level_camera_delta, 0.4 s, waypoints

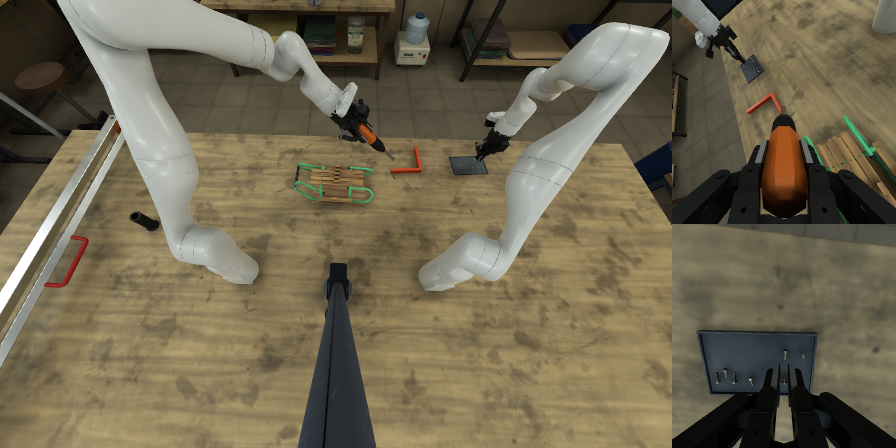R 617 750 648, 0 100 0, 100 0 6, 8. L 93 552 574, 68 73 0, -42 38 -82, 33. Camera 803, 0 91 41, 100 0 0

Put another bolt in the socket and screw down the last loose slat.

R501526500500501500501 L500499500500500500490
